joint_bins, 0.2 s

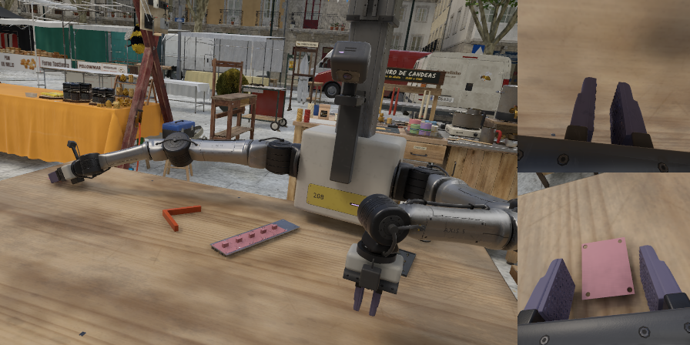R joints 88 78 -126 28 -125 29 80, 321 -1024 28, 9 -90 -42, -100 -10 0, 66. L joints 98 39 -92 97 97 -92 61, 545 186 88, 0 0 -100, -5 100 0, 18. Torso joints 104. Base. Camera 1184 249 501, -86 -42 -28, -46 88 9

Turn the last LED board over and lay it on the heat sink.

127 127 128 127 129 128 128 115 128 128 128 128 128 128 128 48 128 128 128 128
